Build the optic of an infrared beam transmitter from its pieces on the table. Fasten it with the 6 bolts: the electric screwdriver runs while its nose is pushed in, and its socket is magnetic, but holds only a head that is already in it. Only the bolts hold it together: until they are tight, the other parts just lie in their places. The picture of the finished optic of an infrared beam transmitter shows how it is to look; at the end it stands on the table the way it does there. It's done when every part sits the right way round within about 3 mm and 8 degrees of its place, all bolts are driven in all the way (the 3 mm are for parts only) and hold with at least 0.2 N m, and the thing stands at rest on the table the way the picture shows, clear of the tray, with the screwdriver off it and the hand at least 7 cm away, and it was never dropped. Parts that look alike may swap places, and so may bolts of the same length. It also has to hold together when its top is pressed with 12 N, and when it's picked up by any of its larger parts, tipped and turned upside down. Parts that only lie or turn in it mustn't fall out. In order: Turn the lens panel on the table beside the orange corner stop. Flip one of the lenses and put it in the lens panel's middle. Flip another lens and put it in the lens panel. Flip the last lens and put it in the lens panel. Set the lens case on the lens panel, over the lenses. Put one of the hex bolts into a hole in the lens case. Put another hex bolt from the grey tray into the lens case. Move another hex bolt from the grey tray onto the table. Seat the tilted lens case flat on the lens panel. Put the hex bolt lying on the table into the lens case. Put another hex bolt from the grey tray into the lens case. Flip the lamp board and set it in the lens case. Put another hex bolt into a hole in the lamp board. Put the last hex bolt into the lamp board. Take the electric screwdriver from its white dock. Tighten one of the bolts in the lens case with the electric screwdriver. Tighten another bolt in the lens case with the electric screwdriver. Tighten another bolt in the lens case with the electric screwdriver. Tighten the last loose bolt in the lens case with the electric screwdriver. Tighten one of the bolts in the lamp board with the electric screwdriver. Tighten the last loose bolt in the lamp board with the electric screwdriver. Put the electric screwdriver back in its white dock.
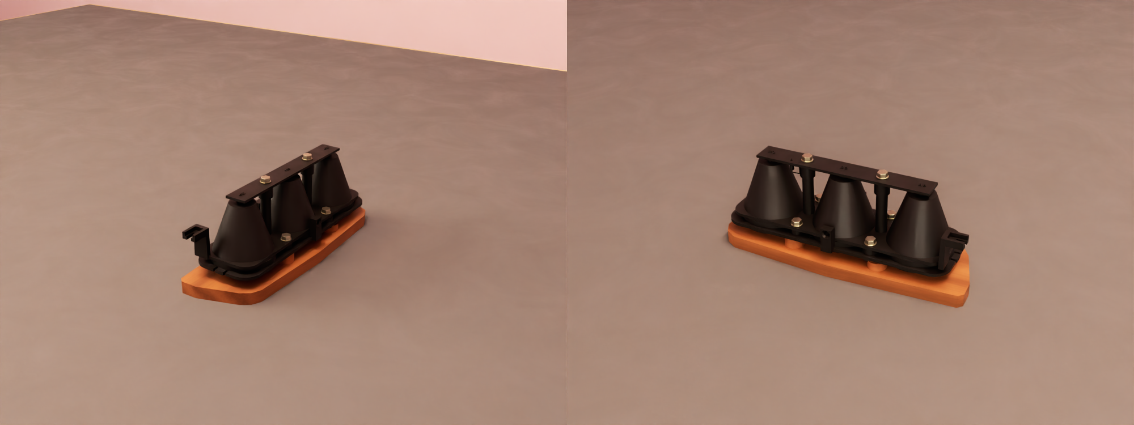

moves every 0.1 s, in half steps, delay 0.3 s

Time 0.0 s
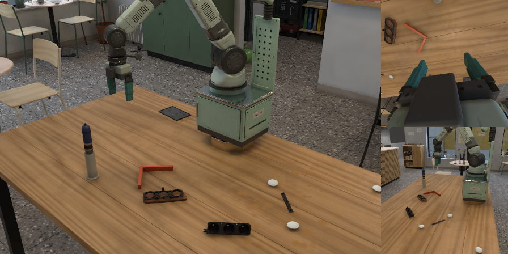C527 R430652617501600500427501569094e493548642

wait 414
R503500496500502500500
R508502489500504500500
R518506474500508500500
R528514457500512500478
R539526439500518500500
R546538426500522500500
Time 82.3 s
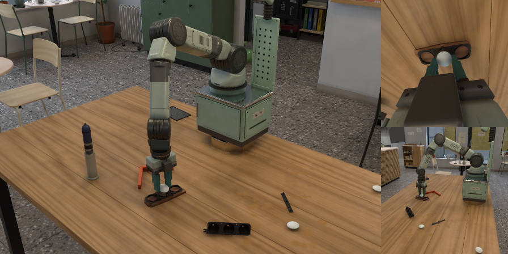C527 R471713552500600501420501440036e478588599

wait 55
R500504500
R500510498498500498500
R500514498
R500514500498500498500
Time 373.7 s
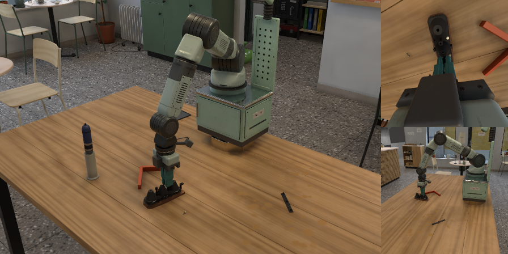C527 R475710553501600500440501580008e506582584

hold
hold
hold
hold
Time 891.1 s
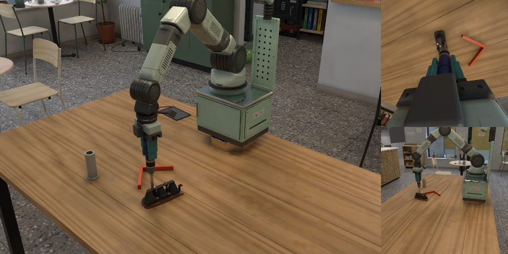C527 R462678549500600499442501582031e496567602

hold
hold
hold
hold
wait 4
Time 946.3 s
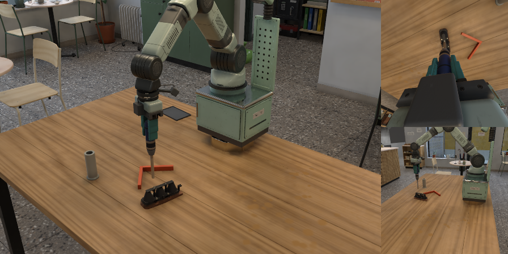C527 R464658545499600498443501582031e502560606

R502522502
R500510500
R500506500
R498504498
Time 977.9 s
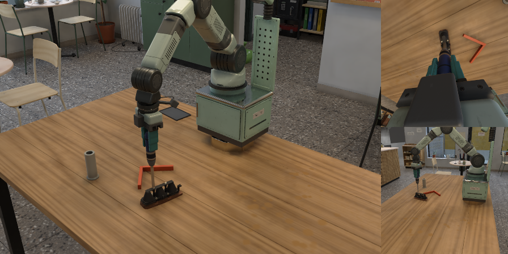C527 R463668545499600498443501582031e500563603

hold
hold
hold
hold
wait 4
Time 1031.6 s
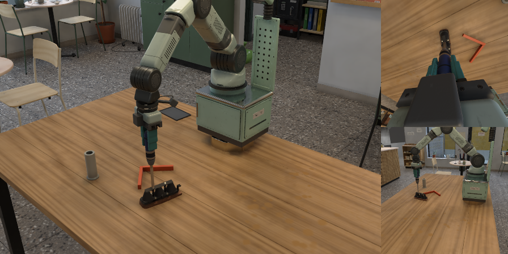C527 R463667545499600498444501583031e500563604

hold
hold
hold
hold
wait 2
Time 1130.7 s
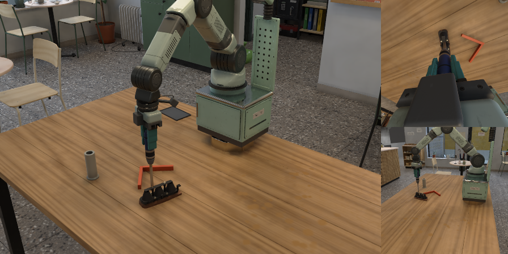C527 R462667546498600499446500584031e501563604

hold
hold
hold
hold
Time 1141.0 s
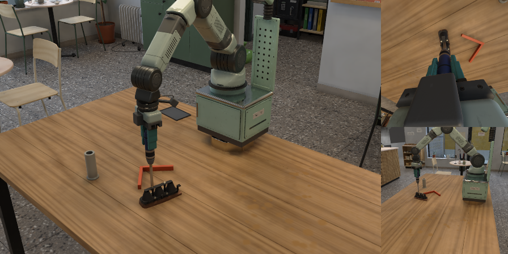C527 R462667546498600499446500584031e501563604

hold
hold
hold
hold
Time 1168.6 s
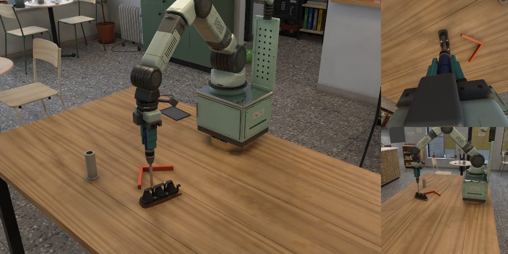C527 R462667546498600499446500584031e500563604

hold
hold
hold
hold
hold
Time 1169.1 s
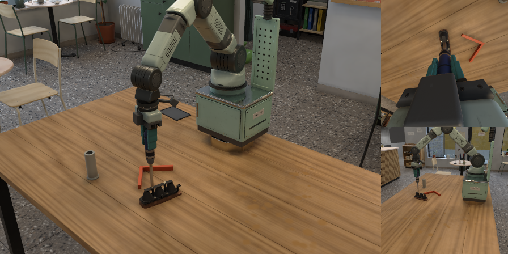C527 R462667546498600499446500584031e501563604

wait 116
R500498502
R500500502
R500500502
hold
R500502500
R500502500
R500502500
R500504500
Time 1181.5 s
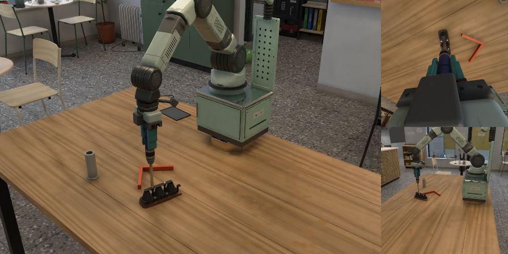C527 R462667546498600499446500584031e501563604

R500506500
R500508500
hold
hold
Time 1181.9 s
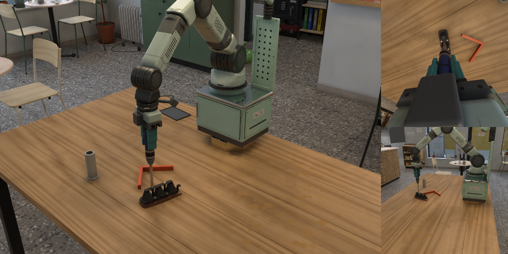C527 R462667546498600499446500584031e500563604

R500506500
hold
hold
hold
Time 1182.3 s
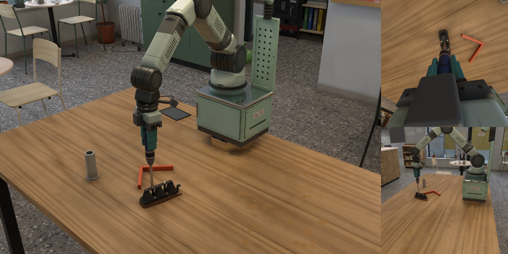C527 R462667546498600499446500584031e500563603

hold
hold
hold
hold
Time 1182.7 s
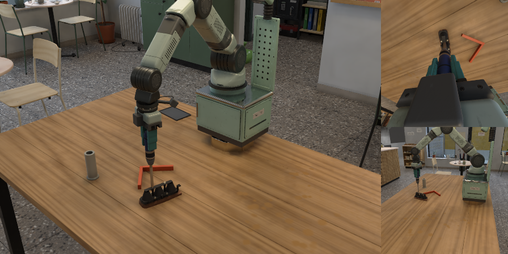C527 R462668546498600499446500584031e500563603

hold
hold
hold
hold
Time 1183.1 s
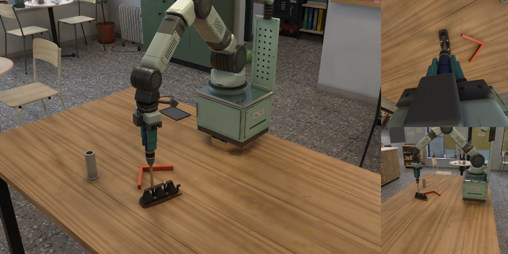C527 R462668546498600499446500584031e500563603

hold
hold
hold
hold
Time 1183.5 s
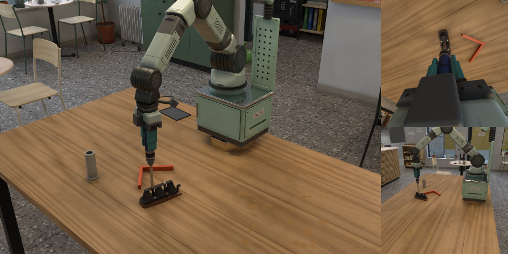C527 R462668546498600499446500584031e500563603

hold
hold
hold
hold
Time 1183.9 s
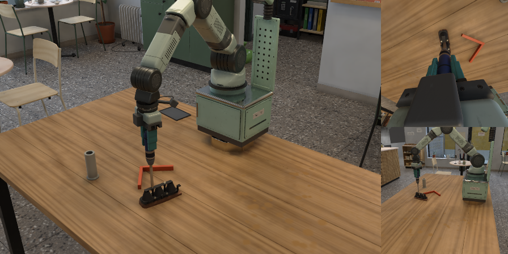C527 R462668546498600499446500584031e500563603

hold
hold
hold
hold
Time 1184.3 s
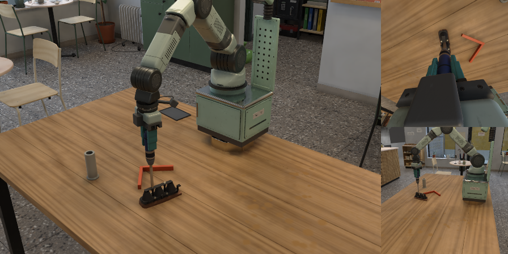C527 R462668546498600499446500584031e500563603

hold
hold
hold
hold
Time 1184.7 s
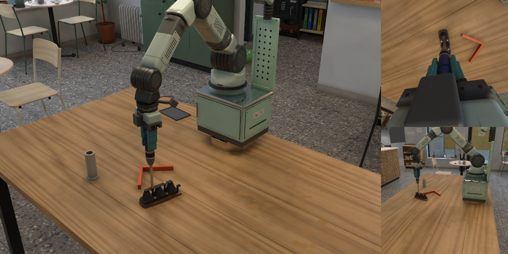C527 R462668546498600499446500584031e500563603

hold
hold
hold
hold
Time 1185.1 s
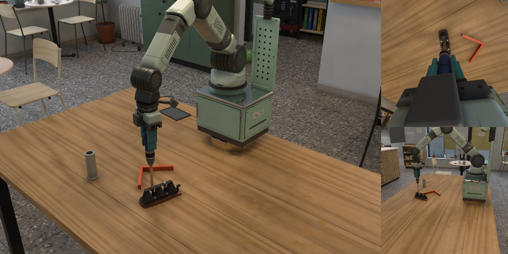C527 R462668546498600499446500584031e500563603

hold
hold
hold
hold
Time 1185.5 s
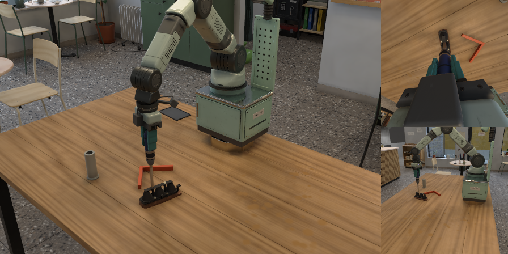C527 R462668546498600499446500584031e500563603

hold
hold
hold
hold
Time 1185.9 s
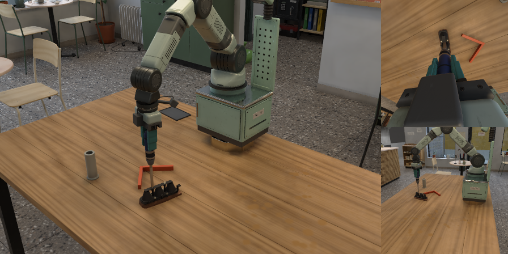C527 R462668546498600499446500584031e500563603

hold
hold
hold
hold
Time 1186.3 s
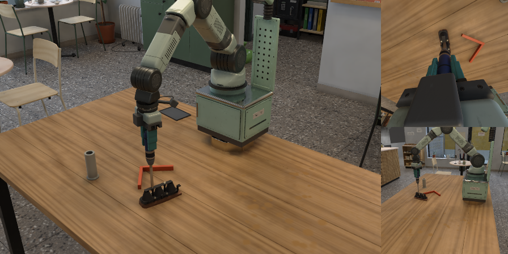C527 R462668546498600499446500584031e500563603

hold
hold
hold
hold
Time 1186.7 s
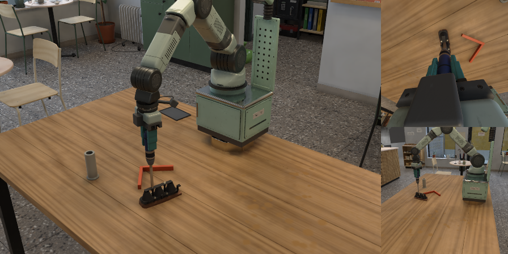C527 R462668546498600499446500584031e500563603

hold
hold
hold
hold
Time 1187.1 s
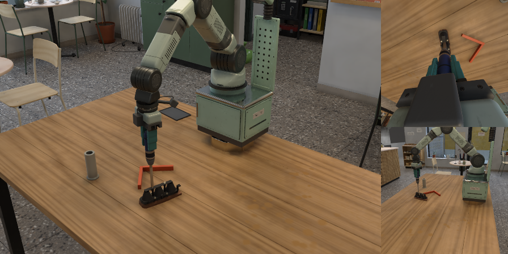C527 R462668546498600499446500584031e500563603

hold
hold
hold
hold
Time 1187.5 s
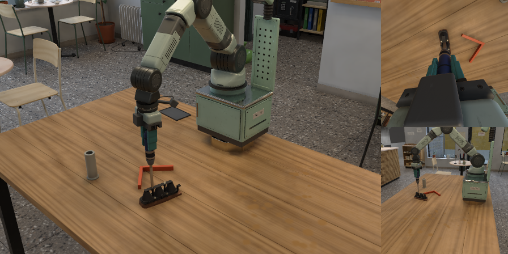C527 R462668546498600499446500584031e500563603

hold
hold
hold
hold
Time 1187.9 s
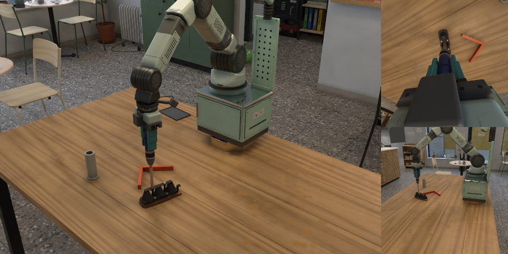C527 R462668546498600499446500584031e500563603

hold
hold
hold
hold
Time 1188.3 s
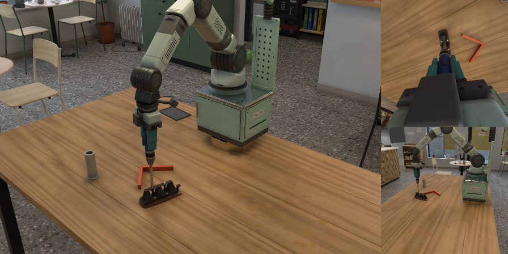C527 R462668546498600499446500584031e500563603

hold
hold
hold
hold
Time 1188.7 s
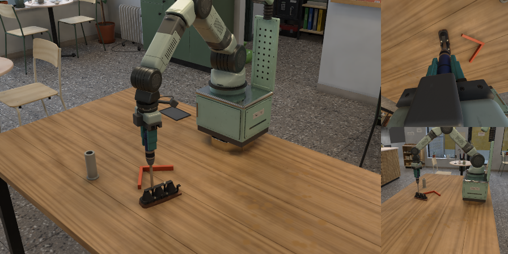C527 R462668546498600499446500584031e500563603

hold
hold
hold
hold
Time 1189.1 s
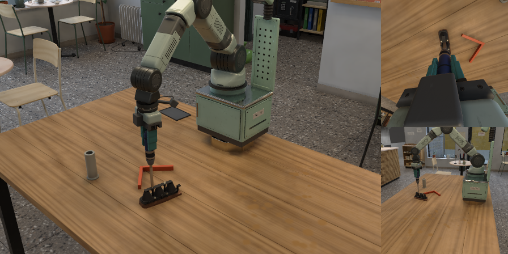C527 R462668546498600499446500584031e500563603

hold
hold
hold
hold
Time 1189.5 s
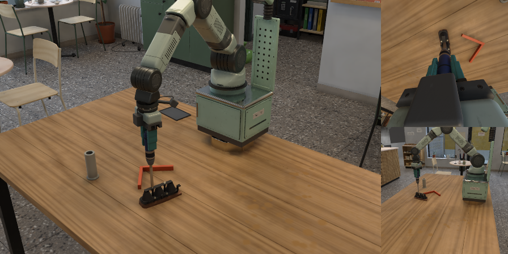C527 R462668546498600499446500584031e500563603

hold
hold
hold
hold
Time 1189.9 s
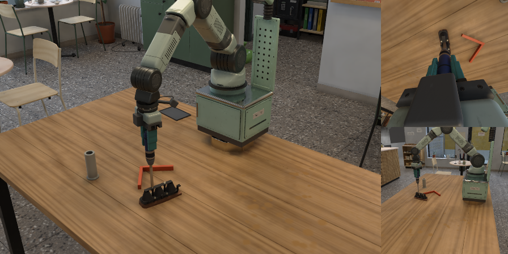C527 R462668546498600499446500584031e500563603

hold
hold
hold
hold
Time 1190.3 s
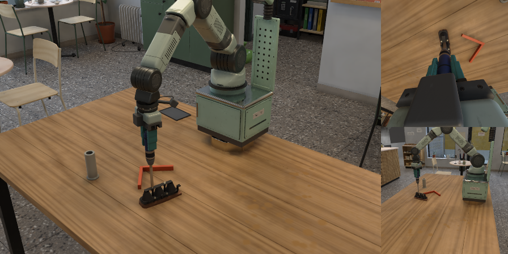C527 R462668546498600499446500584031e500563603

hold
hold
hold
hold
hold
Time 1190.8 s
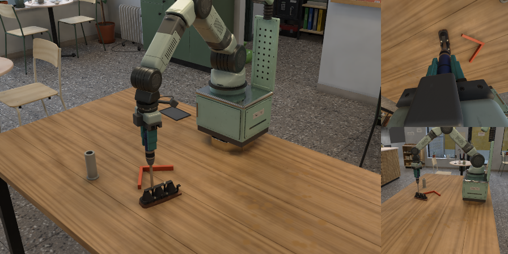C527 R462668546498600499446500584031e500563603

hold
hold
hold
hold
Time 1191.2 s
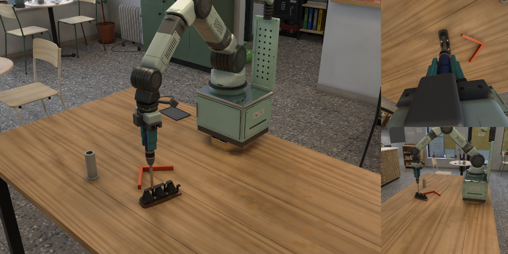C527 R462668546498600499446500584031e500563603

hold
hold
hold
hold
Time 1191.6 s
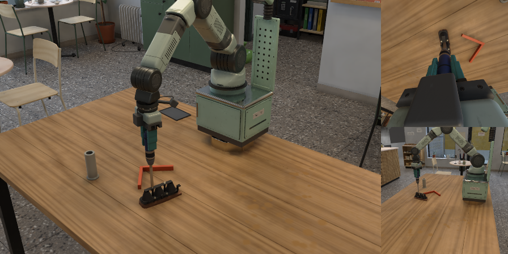C527 R462668546498600499446500584031e500563603

hold
hold
hold
hold
